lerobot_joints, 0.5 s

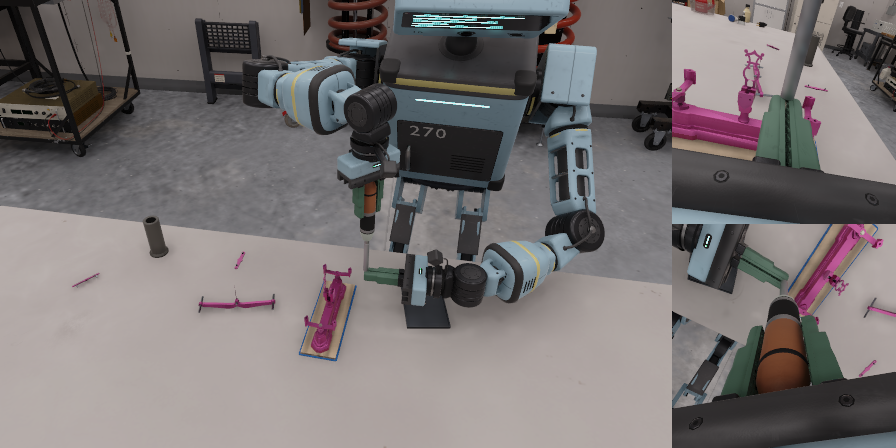R joints 132 29 -90 92 -77 96 16, 524 -123 284, 1 1 -100, 74 -67 0, 30. L joints 69 16 -61 78 132 -35 90, 524 -112 110, 8 -100 -1, -100 -8 0, 2. Torso joints 399. Base. Camera 1338 32 861, -77 -21 -60, -26 97 0
{"right_j1.pos": 132.0, "right_j2.pos": 28.7, "right_j3.pos": -89.8, "right_j4.pos": 91.7, "right_j5.pos": -77.0, "right_j6.pos": 96.3, "right_j7.pos": 15.7, "right_grip.pos": 27, "left_j1.pos": 69.1, "left_j2.pos": 16.0, "left_j3.pos": -61.0, "left_j4.pos": 78.3, "left_j5.pos": 132.4, "left_j6.pos": -35.0, "left_j7.pos": 90.2, "left_grip.pos": 1, "t1.pos": 399.4, "forward.pos": 0.0, "left.pos": 0.0, "turn_left.pos": 0.0}

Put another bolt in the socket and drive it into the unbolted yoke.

{"right_j1.pos": 132.2, "right_j2.pos": 28.7, "right_j3.pos": -89.6, "right_j4.pos": 91.6, "right_j5.pos": -76.7, "right_j6.pos": 96.6, "right_j7.pos": 15.8, "right_grip.pos": 0, "left_j1.pos": 68.9, "left_j2.pos": 16.1, "left_j3.pos": -60.9, "left_j4.pos": 78.7, "left_j5.pos": 132.4, "left_j6.pos": -34.7, "left_j7.pos": 90.2, "left_grip.pos": 0, "t1.pos": 399.5, "forward.pos": 0.0, "left.pos": 0.1, "turn_left.pos": 0.0}
